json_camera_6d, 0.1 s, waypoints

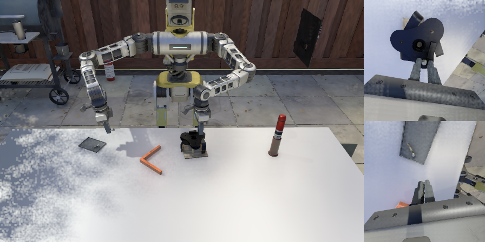R -357 45 1386, 14 81 57, -17 -55 82, 5. L 89 46 1370, 1 82 57, -15 -57 81, 17. Base. Camera 1685, 1 -82 -58
{"right": {"position": [-0.357, 0.045, 1.386], "rotation": [-0.976, 0.207, -0.062, -0.168, -0.549, 0.819], "gripper": 0.005}, "left": {"position": [0.089, 0.046, 1.370], "rotation": [-0.988, 0.094, -0.123, -0.155, -0.566, 0.810], "gripper": 0.017}, "base": [0.000, 0.000, 0.000]}

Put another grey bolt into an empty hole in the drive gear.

{"right": {"position": [-0.305, 0.028, 1.386], "rotation": [-0.963, 0.269, 0.005, -0.149, -0.545, 0.825], "gripper": 0.000}, "left": {"position": [0.088, 0.038, 1.364], "rotation": [-0.987, 0.094, -0.132, -0.162, -0.563, 0.811], "gripper": 0.017}, "base": [0.000, 0.000, 0.000]}
